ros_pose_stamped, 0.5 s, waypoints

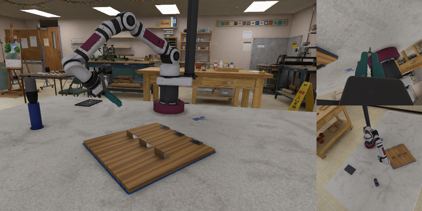R 261 -180 91, -62 41 -67, -77 -48 41, 6. Camera 1015 151 295, -95 -20 -26, -21 98 2
pose: {position: {x: 0.2608, y: -0.1804, z: 0.0908}, orientation: {x: -0.760, y: 0.508, z: 0.405, w: 0.001}}
gripper: {position: 0.0055}

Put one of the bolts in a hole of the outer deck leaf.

pose: {position: {x: 0.2849, y: -0.1006, z: 0.0843}, orientation: {x: -0.843, y: 0.209, z: 0.492, w: -0.052}}
gripper: {position: 0.0067}
